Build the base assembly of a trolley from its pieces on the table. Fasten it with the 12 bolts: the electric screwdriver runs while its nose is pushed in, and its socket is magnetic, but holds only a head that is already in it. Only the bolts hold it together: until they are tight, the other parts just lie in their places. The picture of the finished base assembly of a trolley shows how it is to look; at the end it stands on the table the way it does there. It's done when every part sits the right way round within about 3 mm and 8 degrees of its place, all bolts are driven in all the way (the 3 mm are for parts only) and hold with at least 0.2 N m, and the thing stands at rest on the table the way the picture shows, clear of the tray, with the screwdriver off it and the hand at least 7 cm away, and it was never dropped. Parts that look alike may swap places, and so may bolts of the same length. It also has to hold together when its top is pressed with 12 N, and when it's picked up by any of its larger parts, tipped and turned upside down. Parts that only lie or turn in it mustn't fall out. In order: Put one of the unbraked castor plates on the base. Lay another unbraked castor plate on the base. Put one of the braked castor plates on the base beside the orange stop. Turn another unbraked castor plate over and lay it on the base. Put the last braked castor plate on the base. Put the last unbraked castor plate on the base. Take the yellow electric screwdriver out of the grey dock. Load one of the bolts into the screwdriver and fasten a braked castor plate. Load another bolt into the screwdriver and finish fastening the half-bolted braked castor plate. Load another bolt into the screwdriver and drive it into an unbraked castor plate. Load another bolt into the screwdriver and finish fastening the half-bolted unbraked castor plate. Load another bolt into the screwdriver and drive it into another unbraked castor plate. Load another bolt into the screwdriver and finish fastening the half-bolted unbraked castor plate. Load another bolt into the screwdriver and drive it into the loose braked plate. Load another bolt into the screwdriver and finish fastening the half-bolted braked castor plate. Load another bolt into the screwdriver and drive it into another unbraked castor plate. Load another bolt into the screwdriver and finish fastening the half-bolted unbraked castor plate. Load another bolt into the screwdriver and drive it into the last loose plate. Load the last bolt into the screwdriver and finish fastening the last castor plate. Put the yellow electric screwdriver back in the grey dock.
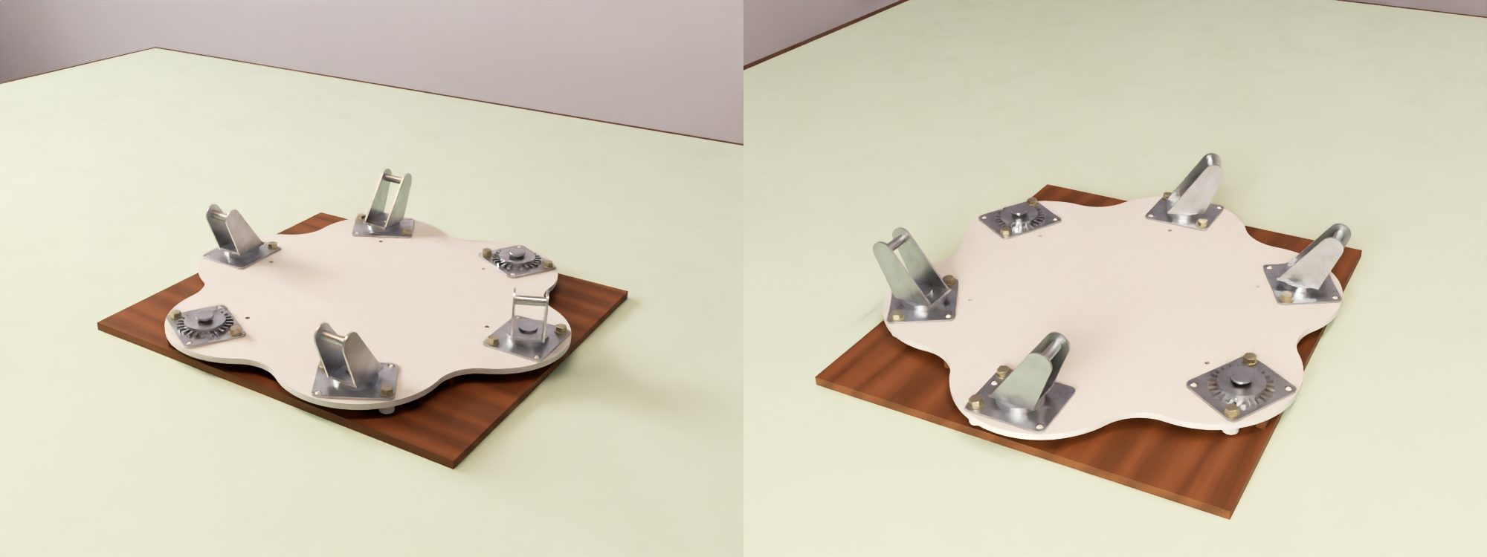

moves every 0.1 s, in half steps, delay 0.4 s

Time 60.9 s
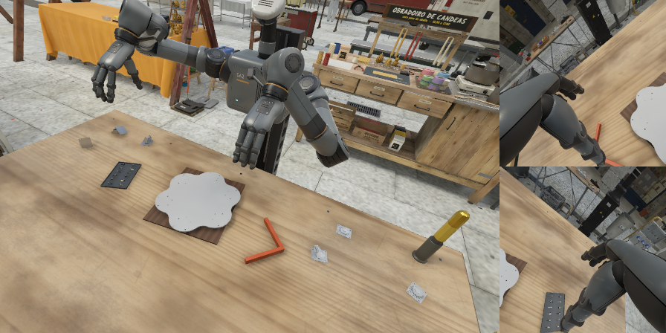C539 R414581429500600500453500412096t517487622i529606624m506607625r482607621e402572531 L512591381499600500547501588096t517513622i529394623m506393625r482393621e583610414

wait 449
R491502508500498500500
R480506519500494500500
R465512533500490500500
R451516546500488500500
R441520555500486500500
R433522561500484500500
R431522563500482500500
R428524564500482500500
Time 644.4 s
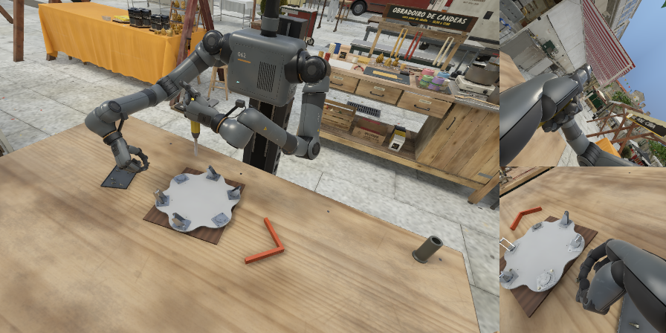C539 R423653428573563526507531405000t518541607i525553608m506544568r487541561e421614519 L461583444465483592592515537000t570407579i524462572m506462571r487466566e574632451

R557492511505534456500
R557492511501534456500
R556492509498532460500
R555492506498528464500 Lm500498494
R549488503498522472500i500497499
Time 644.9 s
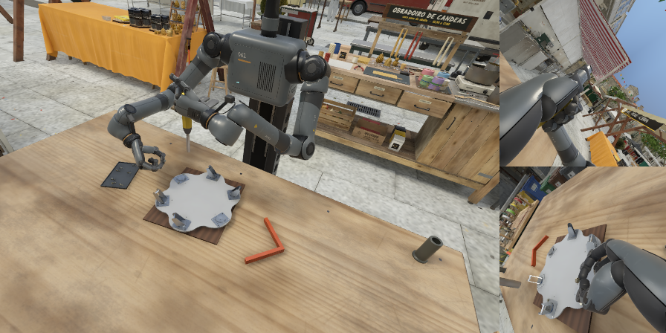C539 R439649429596527503491542410000t518541607i525553608m506544568r487541561e429624532 L457580444470482594593515533000t570407579i524462572m506462571r487466566e566629446

R544486501496516480500
R539482497497510489500
R535480494499504496500t501503498i500497498
R531482493
R523486494498500499500
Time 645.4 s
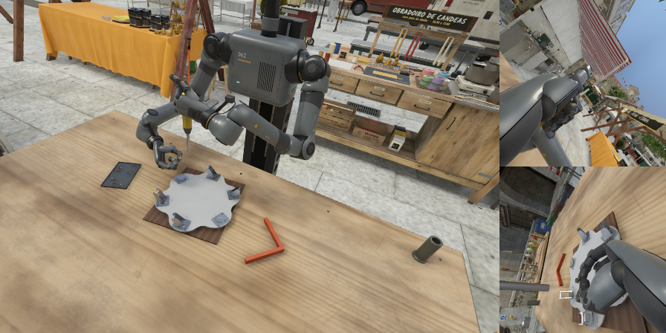C539 R453645430597494477482546413000t518541607i524553609m506544568r487541561e445634546 L457580444470482594593515533000t570407579i524462572m506462570r487466566e566629446

R511492497
hold
hold
hold
hold
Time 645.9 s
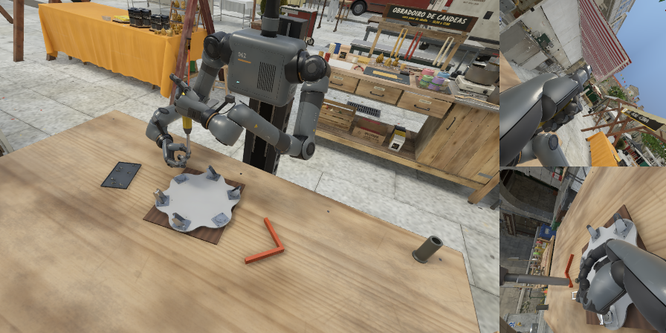C539 R461640429596490474481545413000t517541607i524553608m506544568r487541561e450635549 L457580444470482594593515533000t570407579i524462572m506462570r487466566e567629446

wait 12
Ri500497499
hold
R502498501502502501500
R503498503505510504500
R505496506506518506500
R504492507505526506500t502504498
R503490505503532503500
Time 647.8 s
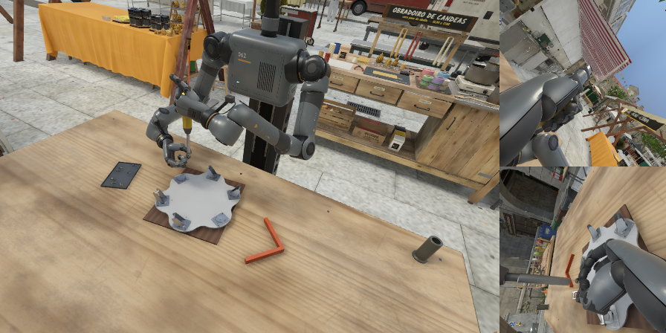C539 R461640429596490474481545413000t517540607i524553609m506544568r487541561e450635549 L457580444470482594593515533000t570407579i524462572m506462570r487466566e567629446

R503490503502528501500
R502492501500522500500
R502496501 L500498500498500499500
Ri500496498r500500499
Rt502505497m500500499
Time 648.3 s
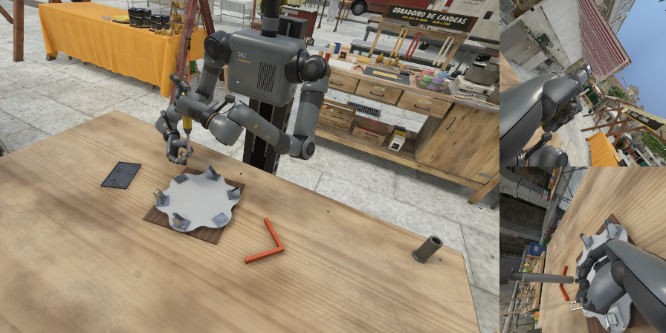C539 R461639429588496453461548421000t518540607i524553609m506544568r487541561e456635557 L457580444470482594593515533000t570407579i524462572m506462570r487466566e567629446

Rt502506497i500495497m500500498r500500498
Rt502507497
Rt502505498i500497498m500500498r500501498
Rt502504498m500501500r500501500
Rm500500501r500500501
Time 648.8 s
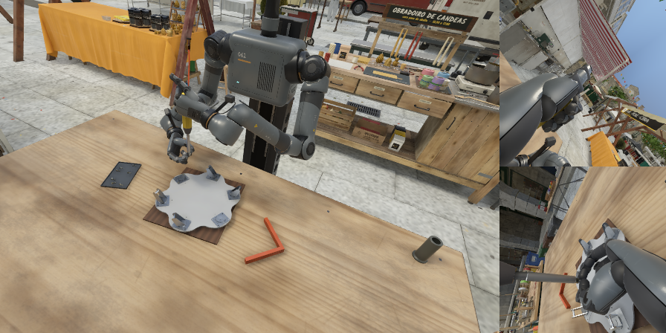C539 R461638429585496447455548424000t518540607i524553609m506544568r487541561e460636559 L457580444470483594593514533000t570407579i524462572m506462570r487466566e567629446

R500500500500502500500m500500502
Rr500499501
Rm500500501
hold
Rr500500501
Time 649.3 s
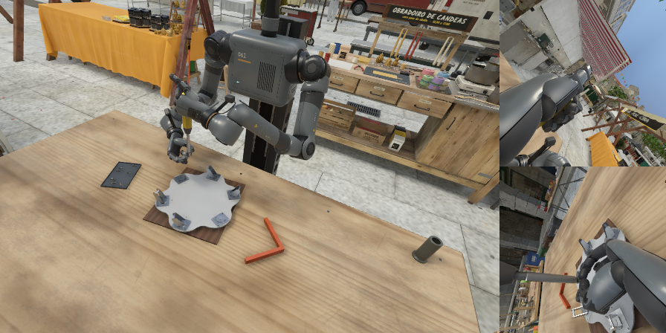C539 R461638429585496447455548424000t518541607i524553609m506544567r487542560e460636559 L457580444470483594593514533000t570407579i524462572m506462570r487466566e567629446

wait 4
R501496498498500499500
R501494498
R501494498498500499500
R500494500
hold
R499496502
hold
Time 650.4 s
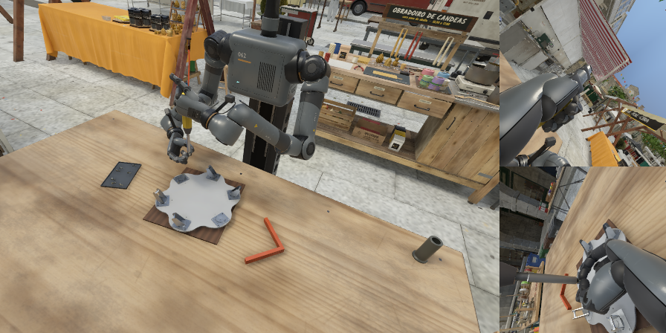C539 R462638428584495447455548424000t518541607i524553609m506544568r487541561e461636559 L457580444470483594593514533000t570407579i524462572m506462570r487466566e567629446

R499498504
R499498504
R497498503
R497498503
hold
hold
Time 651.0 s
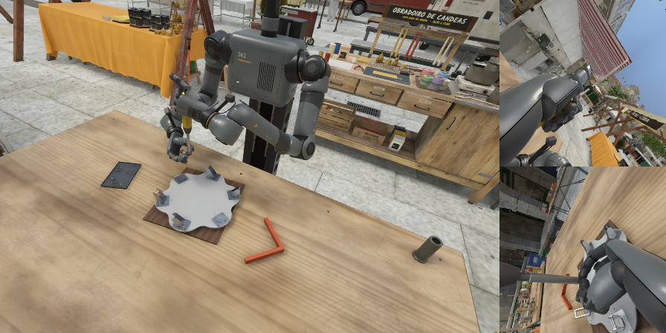C539 R461637429584495447455547424000t518541607i524553609m506544568r487541561e461636560 L457580444470483594593515533000t570407579i524462572m506462570r487466566e567629446

R502500499t501504498
R503500497
R504500495
hold
R503502497
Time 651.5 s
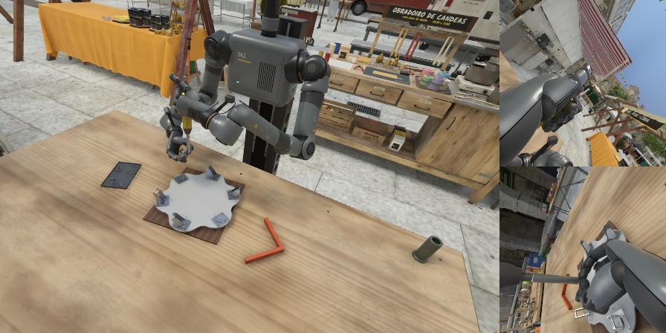C539 R461637429584494447455547424000t518541607i524553609m506544568r487541561e461636560 L457580444470483594593514533000t570407579i524462572m506462570r487466566e567629446

R502500499
R499500502
R499500504 Lm500498494
R499500504 L499498502
R499500504500506500500
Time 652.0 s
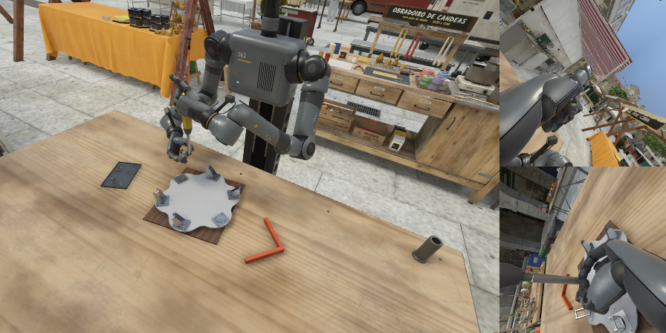C539 R461637428584494447455547424000t518541607i524553609m506544568r487541561e461636559 L457580444469483594593514533000t570407579i524462572m506463570r487466566e567629446

R501500502500514500500
R504500501500516500500
R504498501500514500500
R502500501500502500500
R501500498500490500500
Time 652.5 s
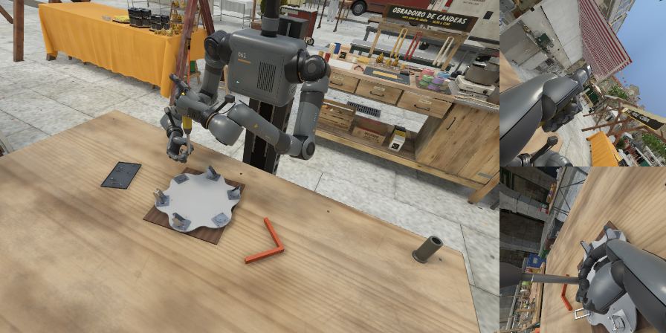C539 R461637429583495445454547425000t518541607i524553609m506544568r487541561e462636560 L456580444470483594593514533000t570407579i524462571m506463570r487466566e566629446

R498500499500486500500
R498500499500484500500
R501498498500484500500i500497499
R500498500500484500500
R498500499500484500500
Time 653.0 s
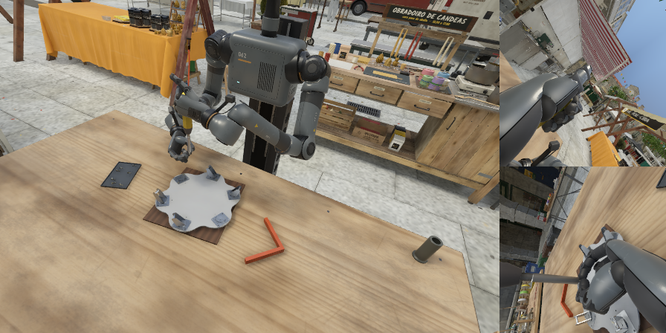C539 R461637429580495441450547428000t518541607i524553609m506544568r487541561e465636561 L457580444470483594593514533000t570407579i524462571m506463570r487466566e567629446

R498500499500484500500
hold
R500498500
hold
hold
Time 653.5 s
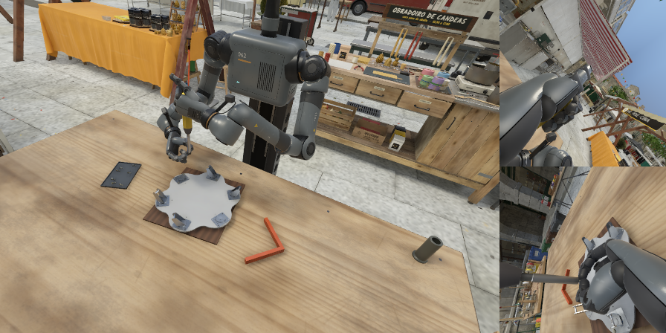C539 R461637429588494453461547421000t518541607i524553609m506544568r487541561e456635558 L457580444469483594593514533000t570407579i524462571m506463570r487466566e567629446

R500500500
R500502500
R502506501
R502510501
R500512500
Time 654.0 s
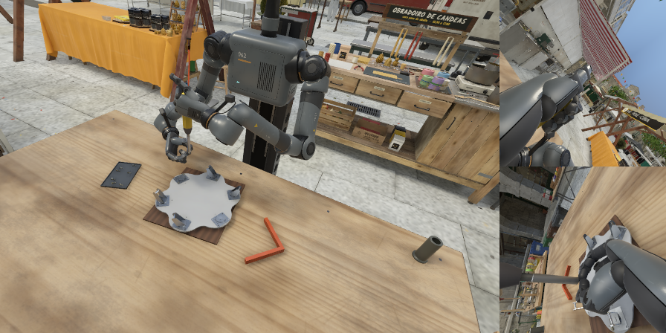C539 R461636429590495457464547419000t518541607i524553609m506544568r487541561e454635557 L457580444470483594593514533000t570407579i524462571m506463570r487466566e567629446

R500510500
R500506500t500503499i500497499
R502506501i500497498r500500499
Rt500504498i500496498m500500499
R500498500t501505498i500495498r500500498
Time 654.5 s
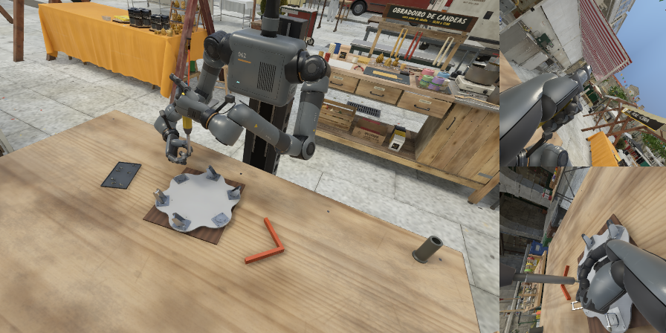C539 R461639429590495457464547420000t518542607i524551608m506544568r487541561e454635557 L457580444470483594593514533000t570407579i524462571m506463570r487466566e567629446

Rt501505497i500495497m500500498r500501498
Rt501506497i499494496m500500498r500501498
Rt501507497m500500498r500501498
Rm500501498
hold
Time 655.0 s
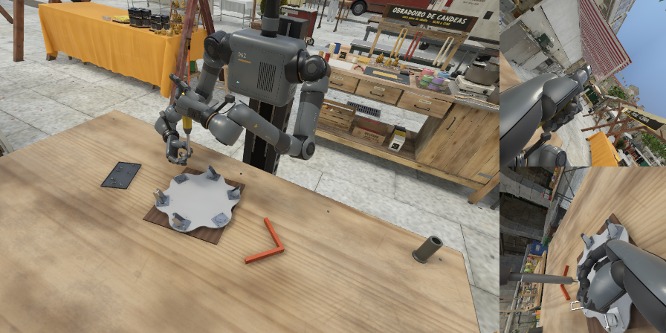C539 R461639429590494457464547419000t517542607i524550608m506544567r487541560e454635556 L457580444470483594593515533000t570407579i524462571m506463570r487466566e566629446

Rt502505498i500495497m500500499
Rt502504498
Rm500499501r500500501
Rt501503499i499496498m500500502r500499501
Rt502504498m500500502r500499501
Rt501503499r500499501
Rt501502499i500498499m500499503r500499502
Rt501501499m500499504r500499504
Rm500500504
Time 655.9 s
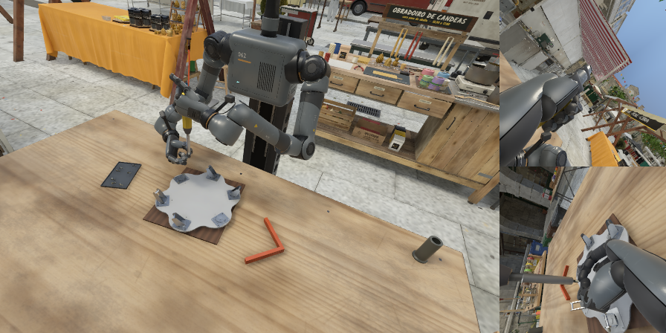C539 R461639429590495457464547419000t517544607i524550609m506544565r487542558e454635556 L457580444470483594593515533000t570407579i524462571m506463570r487466566e566629446

Rm500500503r500500503
Rt501503499i500497498m500500501
hold
Rr500500499
Rt501502499i500498499
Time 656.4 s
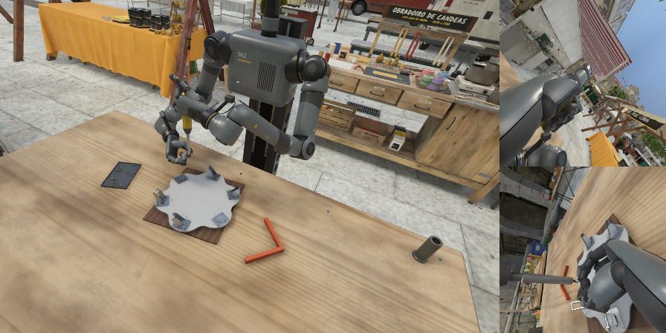C539 R461639429590495457464547419000t517543607i524550609m506544570r487541562e454635556 L457580444470483594593515533000t570407579i524462571m506463570r487466566e566629446

Rt501501499r500499500
Rt501502499m500500501r500500501
hold
hold
hold
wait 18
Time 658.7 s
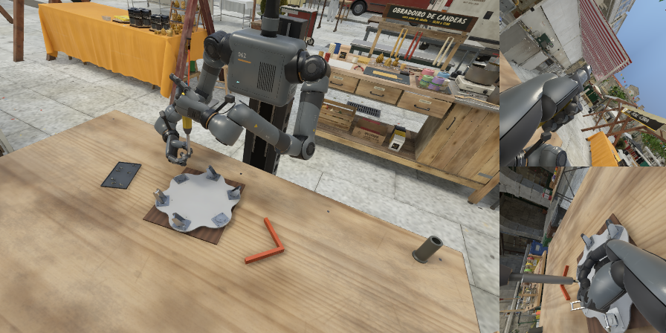C539 R461639429590495457464547419000t517543607i524550609m506544572r487541563e454635556 L457580444470483594593514533000t570407579i524462571m506463570r487466566e566629446

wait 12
Rt501500499i500500499
Rt501495500i501505500m500500501r500500502
Rt501491501i501509500m500500503r500500503
Rt500491501i501509501
hold
Ri500502500
hold
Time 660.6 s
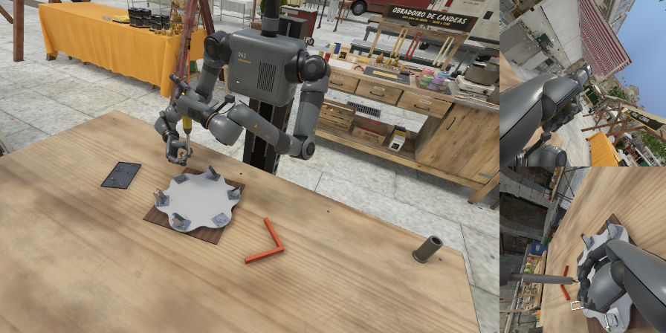C539 R461639429590495457464547419000t517542607i524551608m506544572r487541564e454635556 L457580444470483594593514533000t570407579i524462571m506463570r487466566e566629446

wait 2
R499500502
R489508507 L506490500498498499500
R473518513i500501500 L513482498
R457526512502492507500 L528488492498492499500
R443528508505478516500 L546502487498486499500
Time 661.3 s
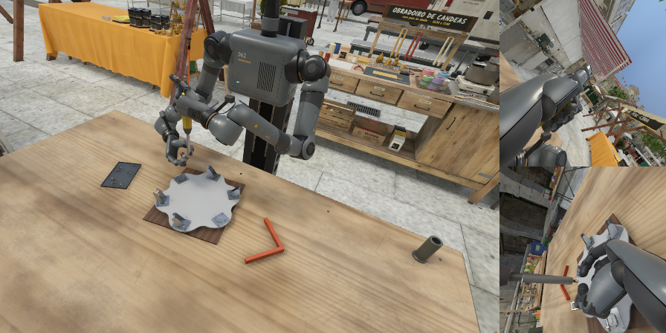C539 R461639429590495457464547419002t517533608i525559609m506544575r487541566e454635556 L457580444470483594593514533000t570407579i524462571m506463570r487466566e566629446

R440522498509468526500 L564516482498482499500
R445512488509460532500 L578522476500480500500
R451504481507456538500 L587526476500478500500
R452502479505454539500 L589528475498478501500
R453502482500454540500 L587530476498478501500
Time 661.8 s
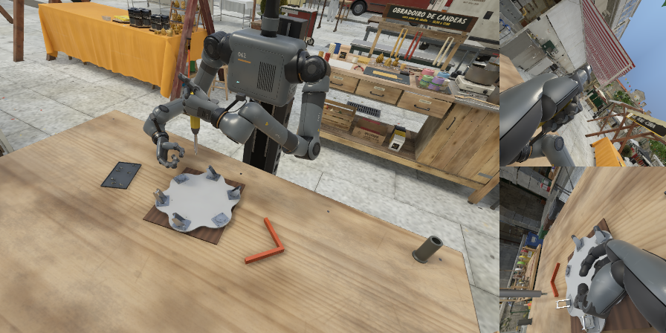C539 R450646431594503467469547417002t517533608i525560609m506544575r487541566e448633554 L464579441462483591590514540000t570407579i524462571m506463570r487466566e573630448

R455502482497456539500 L580534478498480499500
R458504481495456538500 L568538481498484499500
R460504481492456539500 L555544485498486499500
R459506483488456538500 L535552490500492500500
R458506485485456535500 L516558496
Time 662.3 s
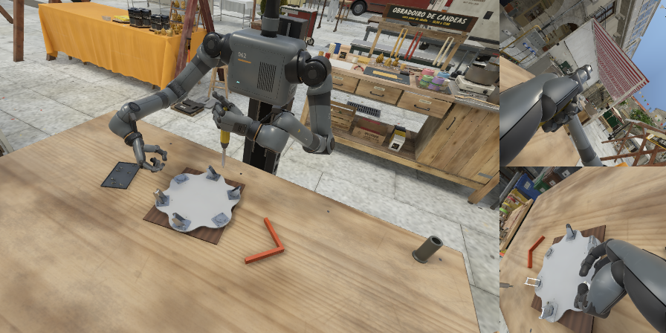C539 R437648428592538508490543410002t517533608i525560609m506544575r487541566e427623533 L487587434443483580579514560000t570407579i524462571m506463570r487466566e594634464

R458506485482454532500 L504556499498500499500
R460506486478454531500 L502548501498500499500
R462506486476456530500 L500536500
R462506488472456529500 L499526502
R459508490471456527500 L499516502
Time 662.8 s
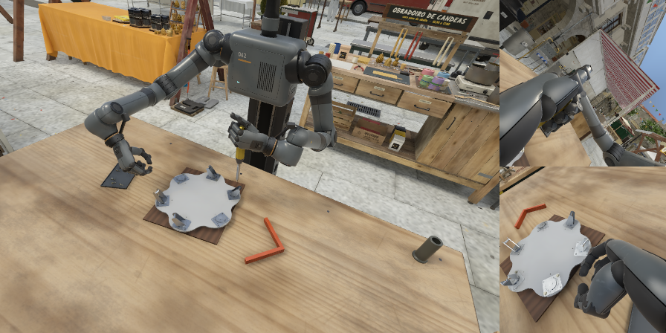C539 R424651424564568536517533407002t517533608i525560609m506544575r487541566e419611514 L497601431435483575573514567000t570407579i524462571m506463570r487466566e601635478

R459508490470456522500
R459508490467454519500
R459508490466454517500
R458512493464456514500
R458516493463456512500
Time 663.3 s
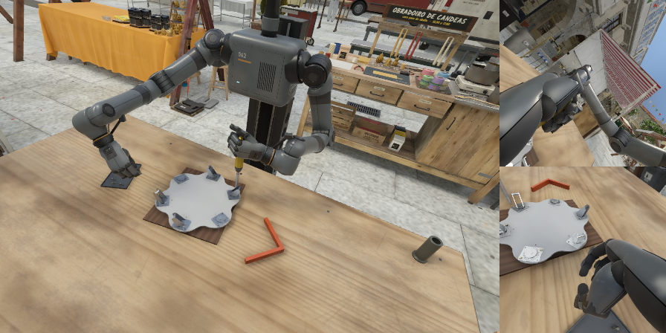C539 R412654421527590535548519415002t517533608i525560609m506544575r487541566e418604505 L497609431436483575573514567000t570407579i524462571m506463570r487466566e600635481

R460524494467460507500
R466528494474466504500
R478530497482478503500
R490530499491490501500
R496522501
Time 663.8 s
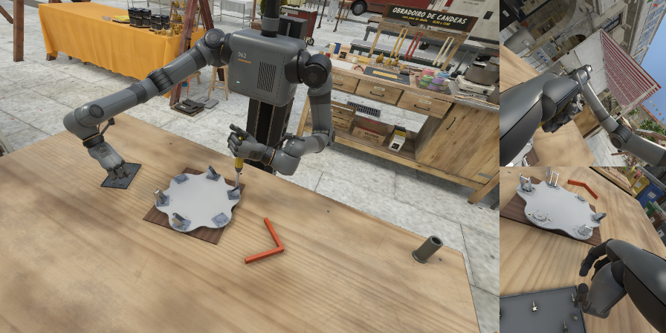C539 R399658417504599509579502439002t517533608i525560609m506544575r487541566e418601502 L497609431436484575573514566000t570407579i524462571m506463570r487466566e600635481

R500508500
hold
hold
hold
hold
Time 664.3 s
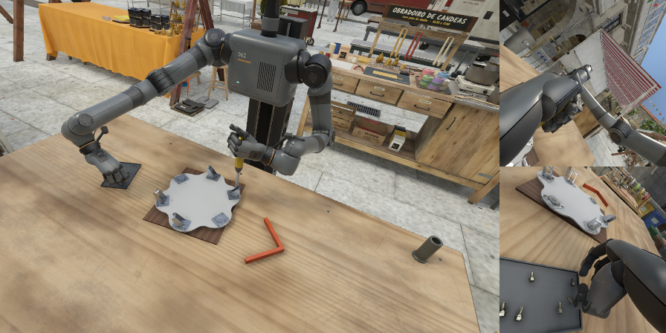C539 R395665416503600498587497450002t517533608i525560609m506544575r487541566e421599495 L497609431435484575573514567000t570407579i524462571m506463570r487466566e600635481

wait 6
L502502501
L501506502
L499506502
L500504500
L500502500
L499502502
L499502502
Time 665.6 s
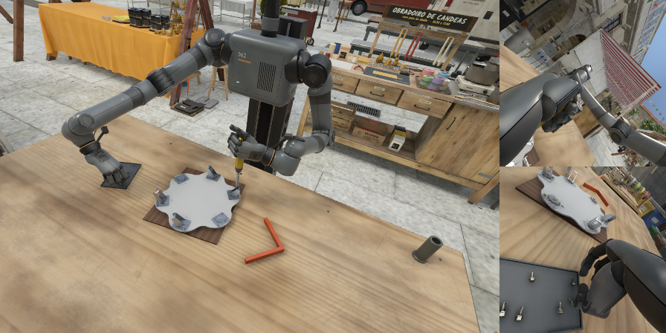C539 R395665416502600499587497450002t517533608i525560609m506544575r487541566e421599495 L497610431435484575573514567000t570407579i524462571m506463570r487466566e600635482

L500502500
L502502501
hold
hold
L500502500
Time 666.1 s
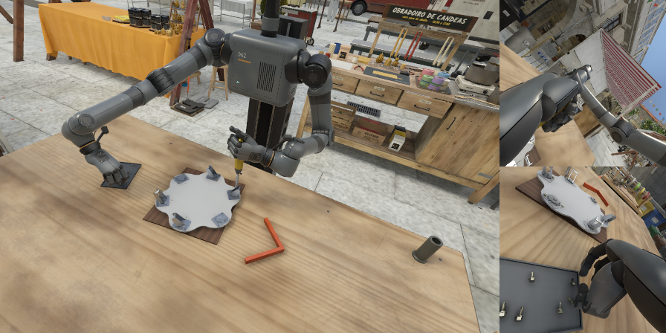C539 R395665416502600499587497450002t517533608i525560609m506544575r487541566e421599495 L497611431435484575573514567000t570407579i524462571m506463570r487466566e599635482

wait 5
L499500502
L497500503
L497500503
hold
L498500501
